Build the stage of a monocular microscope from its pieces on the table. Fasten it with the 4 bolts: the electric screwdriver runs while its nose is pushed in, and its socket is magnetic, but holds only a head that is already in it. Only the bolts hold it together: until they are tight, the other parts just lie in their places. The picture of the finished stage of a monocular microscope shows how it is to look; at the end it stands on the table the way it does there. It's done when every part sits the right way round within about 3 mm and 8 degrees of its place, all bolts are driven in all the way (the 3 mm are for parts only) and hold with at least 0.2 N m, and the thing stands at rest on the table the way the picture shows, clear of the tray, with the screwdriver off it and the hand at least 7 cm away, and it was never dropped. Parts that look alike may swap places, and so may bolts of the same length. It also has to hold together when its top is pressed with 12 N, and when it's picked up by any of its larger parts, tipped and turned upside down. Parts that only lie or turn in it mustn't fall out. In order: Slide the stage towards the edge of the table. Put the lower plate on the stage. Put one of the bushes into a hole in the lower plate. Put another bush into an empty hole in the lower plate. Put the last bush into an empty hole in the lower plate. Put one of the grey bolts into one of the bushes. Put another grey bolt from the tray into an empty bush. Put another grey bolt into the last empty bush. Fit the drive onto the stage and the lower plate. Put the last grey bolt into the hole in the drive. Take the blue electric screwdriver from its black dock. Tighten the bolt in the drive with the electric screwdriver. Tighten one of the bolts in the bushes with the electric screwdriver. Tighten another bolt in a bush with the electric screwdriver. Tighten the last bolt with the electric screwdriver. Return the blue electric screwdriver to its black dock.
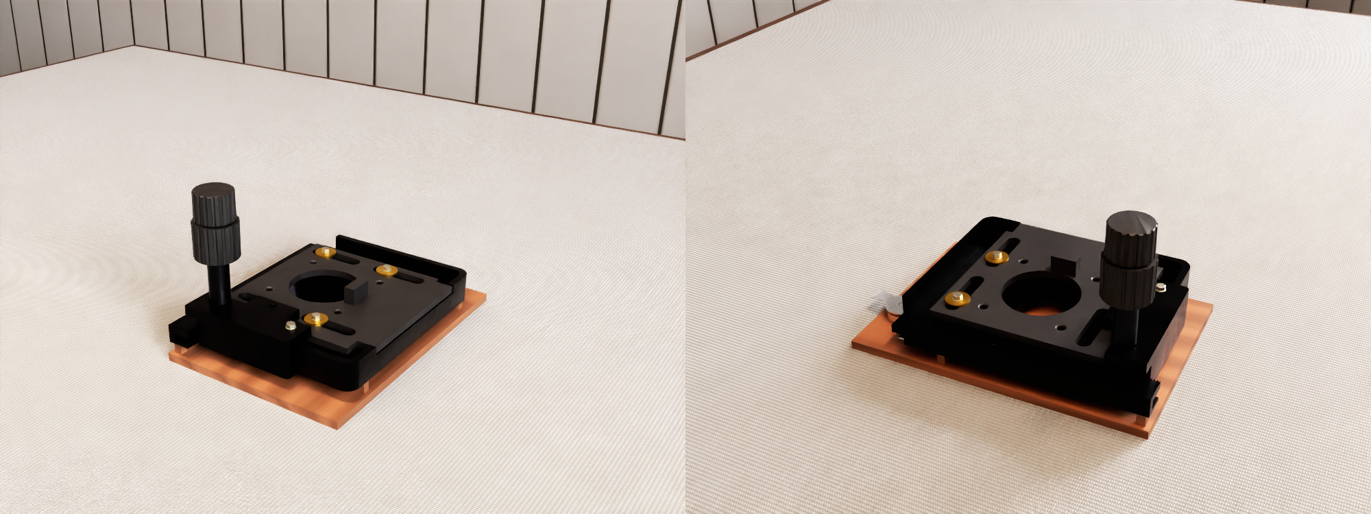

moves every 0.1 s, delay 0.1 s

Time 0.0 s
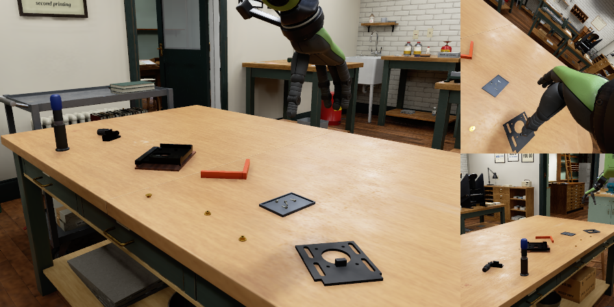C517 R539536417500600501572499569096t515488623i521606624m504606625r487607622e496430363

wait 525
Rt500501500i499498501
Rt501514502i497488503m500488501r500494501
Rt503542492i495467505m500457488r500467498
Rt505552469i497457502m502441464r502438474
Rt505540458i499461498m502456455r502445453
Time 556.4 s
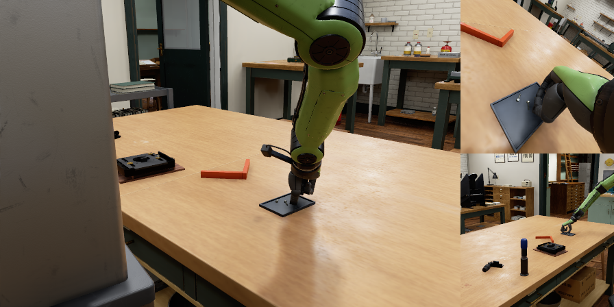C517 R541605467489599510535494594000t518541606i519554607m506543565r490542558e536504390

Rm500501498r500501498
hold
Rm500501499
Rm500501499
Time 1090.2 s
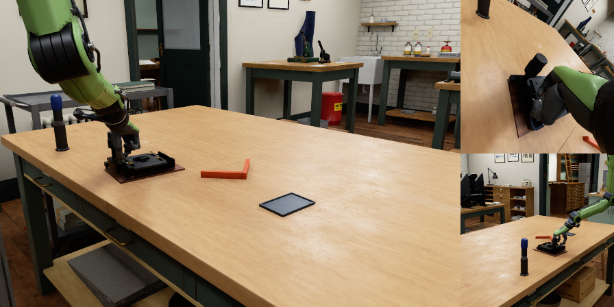C517 R425593518503600502509498600003t518534607i518560608m507544574r490540566e427514426

R497504500
R498503500
R499502500
R500501500
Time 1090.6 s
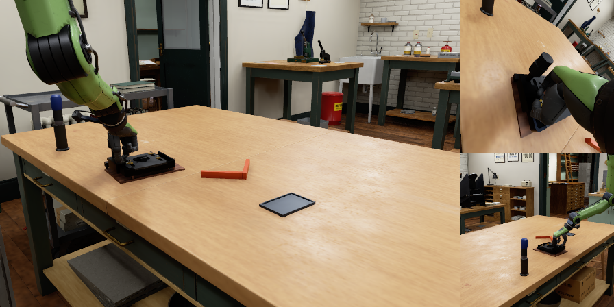C517 R424594518504600502508498600003t518534607i518560608m507544574r490540566e426514426

hold
hold
hold
hold
hold
hold
hold
hold
R500500500500500500500
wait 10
R500501500
hold
R499501500
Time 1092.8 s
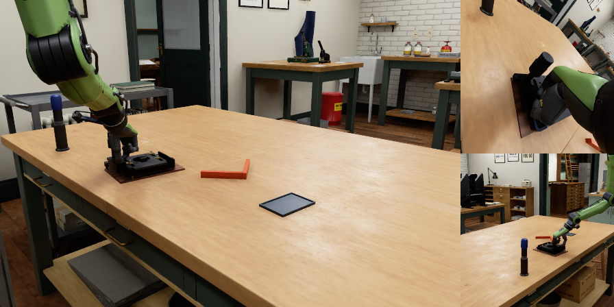C517 R425594518504600501508498600003t518534607i518560608m507544574r490540566e426514427

R499501500
hold
R500501501
hold
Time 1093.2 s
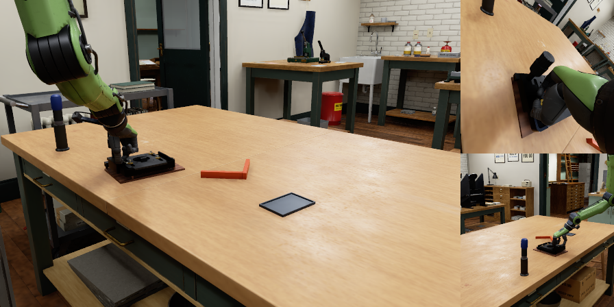C517 R424595518503600501508498600003t518534607i518560608m507544574r490540566e426514427

R500501500
hold
Ri500500501
hold
